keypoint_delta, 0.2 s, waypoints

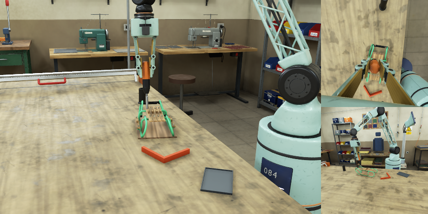R -65 304 1515, 3 100 -9, 99 -2 15, 33. Base. Camera 547, 0 30 95, 100 -1 0

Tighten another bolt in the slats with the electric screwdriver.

R498503517533499495469500485 B500500500
